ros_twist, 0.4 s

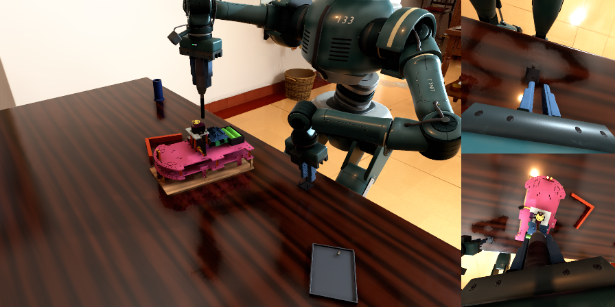R 487 -124 289, 0 0 -100, 34 -94 0, 31. L 327 161 54, -26 -1 -97, -3 100 0, 16. Base. Camera 1024 696 634, -53 -68 -51, -79 62 0

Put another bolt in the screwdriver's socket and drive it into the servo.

right_twist: {linear: {x: 0.000, y: 0.000, z: -0.011}, angular: {x: 0.00, y: 0.00, z: 0.00}}
right_gripper: {position: 0.000}
left_twist: {linear: {x: 0.000, y: 0.000, z: 0.000}, angular: {x: 0.00, y: 0.00, z: 0.00}}
left_gripper: {position: 0.016}
cmd_vel: {linear: {x: 0.000, y: 0.000}, angular: {z: 0.000}}
